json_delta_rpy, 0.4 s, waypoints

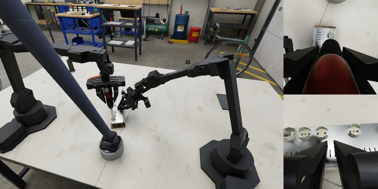R 208 44 52, -27 65 -71, 92 39 0, 9. L 127 47 168, 0 -2 -100, -39 92 -2, 34. Camera -310 -211 571, 77 20 -60, 26 -97 1

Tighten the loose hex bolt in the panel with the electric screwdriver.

{"right": {"position": {"x": -0.7, "y": -0.9, "z": -0.8}, "rotation": {"roll": -0.3, "pitch": 0.2, "yaw": 0.3}}, "left": {"position": {"x": 0.0, "y": 0.0, "z": -2.0}, "rotation": {"roll": 0.0, "pitch": 0.1, "yaw": 0.1}, "grip": 0.37}}
